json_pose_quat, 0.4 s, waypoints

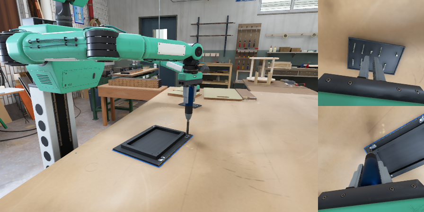R 668 116 183, 0 0 -100, -42 -91 0, 34. L 519 644 41, 0 1 -100, -96 28 0, 10. Base. Camera 913 -687 391, -43 86 -28, 90 44 0
{"right": {"position": [0.668, 0.116, 0.183], "rotation": [0.001, 0.976, -0.216, 0.001], "gripper": 0.034}, "left": {"position": [0.519, 0.644, 0.041], "rotation": [0.001, -0.599, 0.801, 0.003], "gripper": 0.010}, "base": [0.000, 0.000, 0.000]}

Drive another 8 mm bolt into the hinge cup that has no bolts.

{"right": {"position": [0.668, 0.117, 0.182], "gripper": 0.000}}
